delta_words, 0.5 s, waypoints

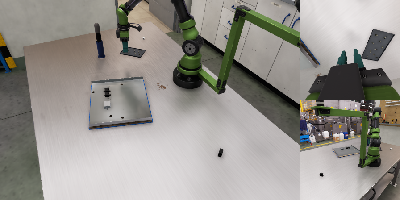R -142 658 1175, 0 100 0, -8 0 100, 25. Camera 752, 0 67 74, 100 0 0

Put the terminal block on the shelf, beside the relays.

R right 45 down 9 away 111 cw 34
